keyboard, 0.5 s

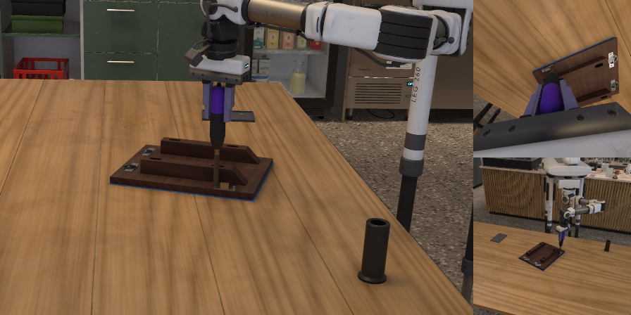R -18 411 1527, 1 100 6, -93 -2 37, 31. Base. Camera 591, 1 31 95, 100 -5 0

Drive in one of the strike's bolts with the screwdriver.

> d1 w7 k3 q31 x31
